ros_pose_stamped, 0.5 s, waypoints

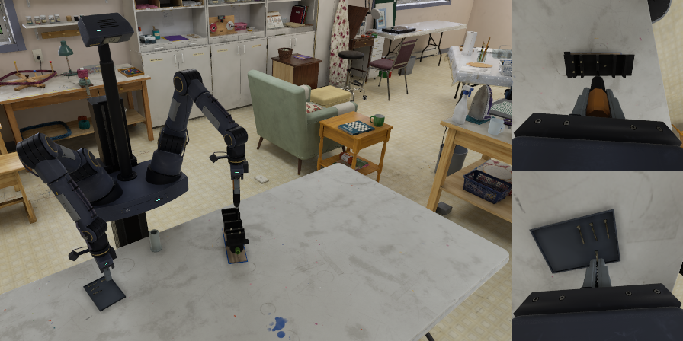R 401 -250 35, 1 3 -100, -100 1 -1, 2. L 485 272 274, 0 0 -100, -86 50 0, 28. Base. Camera 1550 -423 1081, -70 52 -50, 59 81 1
right_pose: {position: {x: 0.4011, y: -0.2503, z: 0.0349}, orientation: {x: -0.702, y: 0.712, z: 0.006, w: 0.015}}
right_gripper: {position: 0.0017}
left_pose: {position: {x: 0.4848, y: 0.2719, z: 0.2743}, orientation: {x: 0.497, y: -0.867, z: -0.001, w: 0.001}}
left_gripper: {position: 0.0278}
base: {forward: 0.0000, left: 0.0000, turn_left: 0.000}

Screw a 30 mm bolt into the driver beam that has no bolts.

right_pose: {position: {x: 0.4574, y: -0.2267, z: 0.1005}, orientation: {x: -0.467, y: 0.874, z: 0.085, w: 0.104}}
right_gripper: {position: 0.0000}
left_pose: {position: {x: 0.4852, y: 0.2718, z: 0.2706}, orientation: {x: 0.497, y: -0.868, z: -0.001, w: 0.002}}
left_gripper: {position: 0.0000}
